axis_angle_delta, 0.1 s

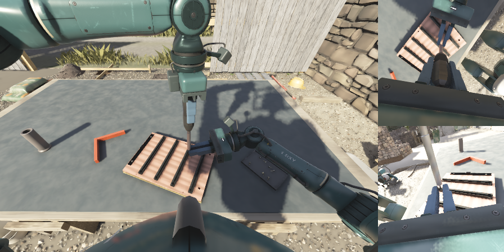R 407 -10 115, -14 98 -17, 99 14 0, 9. L 406 0 273, 0 -1 -100, -98 -21 0, 30. Base. Head 0 43. Camera 112 0 503, 73 0 -68, 0 -100 0

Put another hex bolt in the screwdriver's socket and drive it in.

right position: 0.0 0.0 0.0; gripper: 1.7
left position: 0.0 0.0 0.1; gripper: 0.0
base: 0.0 0.0 0.0
head: -0.1 0.0
